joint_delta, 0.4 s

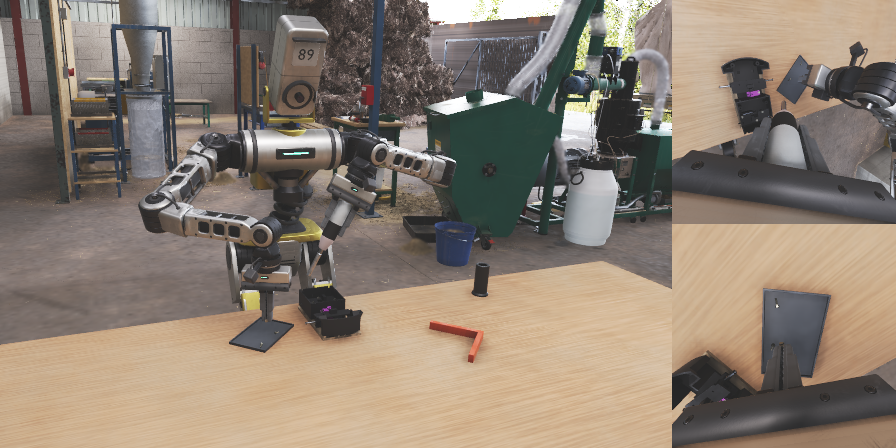R joints 63 39 -75 94 -111 88 78, 458 -174 53, 0 1 -100, -42 -91 -1, 2. L joints 83 30 -71 102 -84 80 -126, 425 1 250, 0 -46 -89, -31 -84 44, 36. Torso joints 389. Base. Camera 1658 -474 643, -89 35 -28, 36 93 3

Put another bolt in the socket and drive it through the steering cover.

R502556537541580458258498 L501500501501501500500490 B500500500
